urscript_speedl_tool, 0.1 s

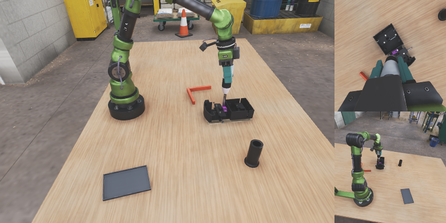R 227 397 745, 19 98 -5, -32 1 -95, 40. Camera 579, -3 60 80, 100 5 0

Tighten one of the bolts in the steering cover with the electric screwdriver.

speedl(in_tool([0.006, -0.008, -0.016, 0.00, 0.00, 0.00]), a=5)
rq_move(174)
